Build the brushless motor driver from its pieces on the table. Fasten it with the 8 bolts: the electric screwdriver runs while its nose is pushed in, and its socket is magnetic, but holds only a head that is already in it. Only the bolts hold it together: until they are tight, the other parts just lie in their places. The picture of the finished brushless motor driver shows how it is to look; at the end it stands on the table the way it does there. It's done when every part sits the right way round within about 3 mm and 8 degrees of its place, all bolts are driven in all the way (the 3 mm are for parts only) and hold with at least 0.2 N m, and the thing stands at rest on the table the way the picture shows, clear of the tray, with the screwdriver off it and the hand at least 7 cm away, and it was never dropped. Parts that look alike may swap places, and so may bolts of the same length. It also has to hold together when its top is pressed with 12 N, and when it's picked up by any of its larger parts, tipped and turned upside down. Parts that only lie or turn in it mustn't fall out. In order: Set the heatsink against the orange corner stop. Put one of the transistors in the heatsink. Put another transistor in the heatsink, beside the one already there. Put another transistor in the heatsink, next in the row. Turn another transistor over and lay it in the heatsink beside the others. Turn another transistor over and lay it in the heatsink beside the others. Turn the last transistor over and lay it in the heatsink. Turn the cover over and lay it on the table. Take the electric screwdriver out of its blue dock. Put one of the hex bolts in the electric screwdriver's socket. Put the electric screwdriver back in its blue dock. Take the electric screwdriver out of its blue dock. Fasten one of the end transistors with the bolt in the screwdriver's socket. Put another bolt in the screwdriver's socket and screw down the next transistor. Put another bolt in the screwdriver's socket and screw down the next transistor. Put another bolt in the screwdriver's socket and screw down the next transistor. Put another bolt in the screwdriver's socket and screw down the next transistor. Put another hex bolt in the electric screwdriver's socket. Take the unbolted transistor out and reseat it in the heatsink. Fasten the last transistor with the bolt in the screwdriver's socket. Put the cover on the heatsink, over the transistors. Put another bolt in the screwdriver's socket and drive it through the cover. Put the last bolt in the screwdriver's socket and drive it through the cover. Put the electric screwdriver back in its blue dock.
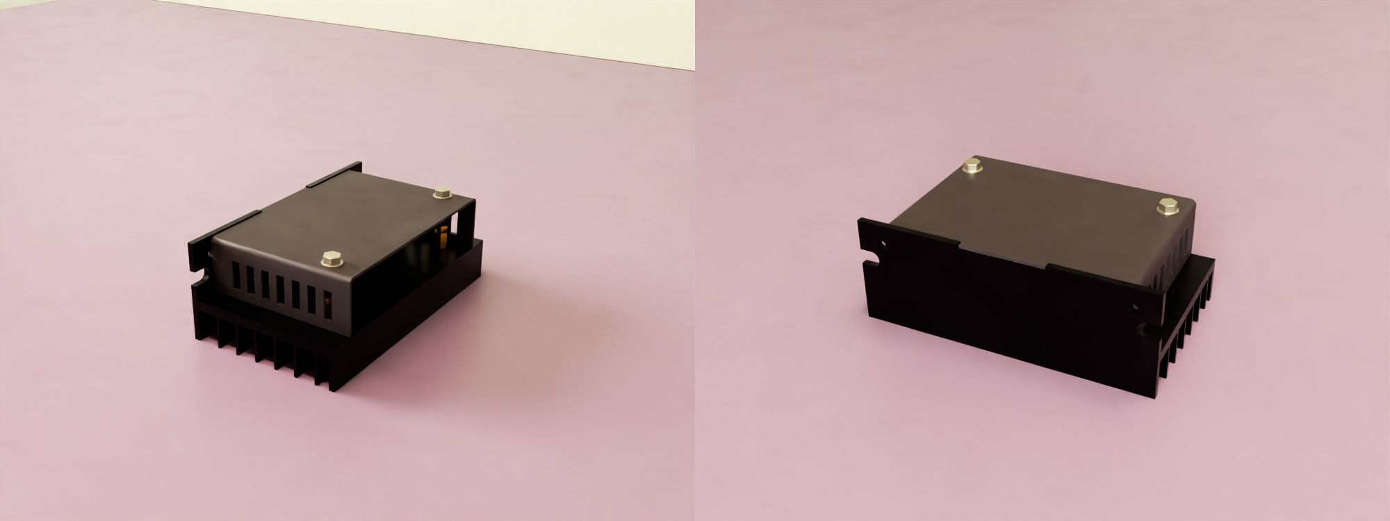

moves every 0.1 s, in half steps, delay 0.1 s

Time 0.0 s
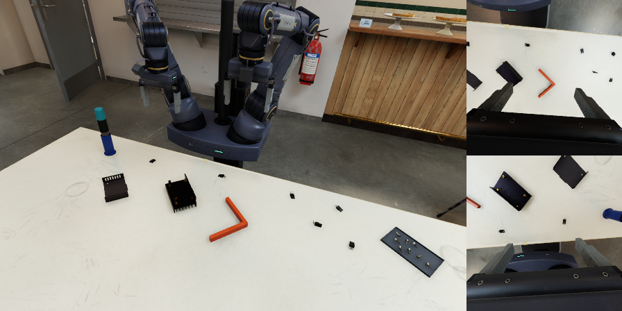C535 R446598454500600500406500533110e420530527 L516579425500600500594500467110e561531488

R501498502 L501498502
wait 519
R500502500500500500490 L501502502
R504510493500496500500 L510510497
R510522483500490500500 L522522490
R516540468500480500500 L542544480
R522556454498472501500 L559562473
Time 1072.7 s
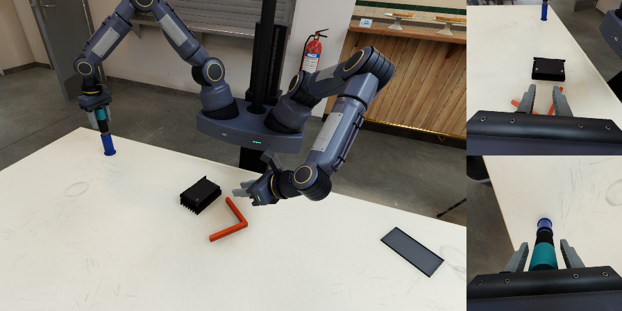C535 R377630480502600499458500409056e429518503 L513626387434558548559500580030e587543409

R502438501
R502442501
R502444501
R502456501
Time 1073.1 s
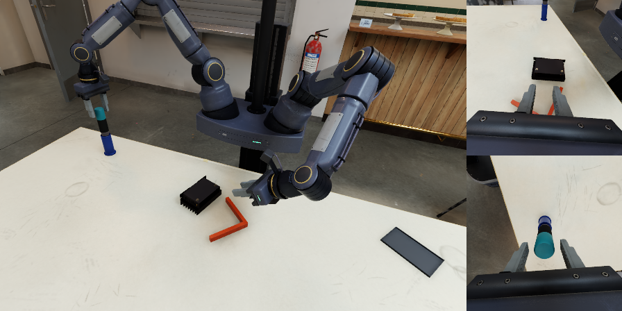C535 R377618481502600499458500409056e434513507 L513626387434558548559500580030e587543409

R502468499
R502484499
hold
hold
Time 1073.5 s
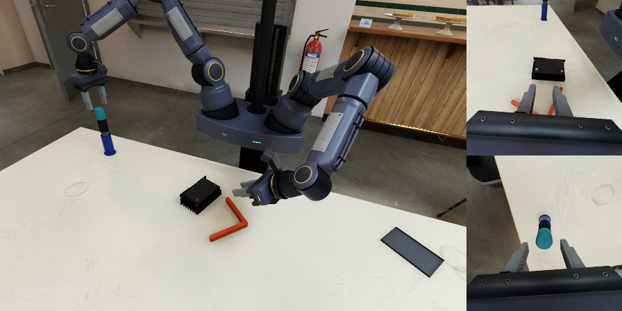C535 R377611480502600499458500409056e437511509 L513626387434558548559500580030e587543409

R501498502
hold
hold
hold
hold
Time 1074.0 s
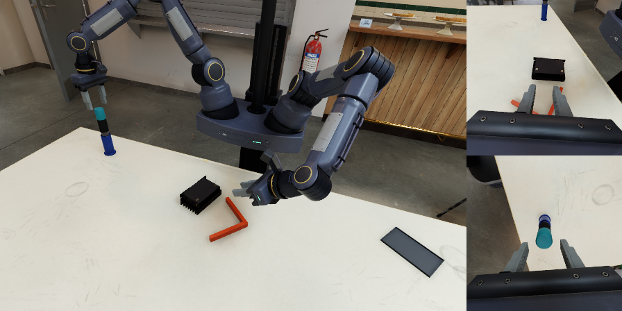C535 R377611480502600499458500409056e436511509 L513626387434558548559500580030e587543409

hold
hold
hold
hold
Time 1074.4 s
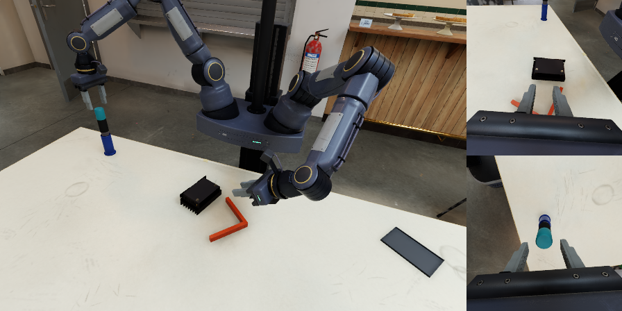C535 R377611480502600499458500409056e436511509 L513626387434558548559500580030e587543409

done
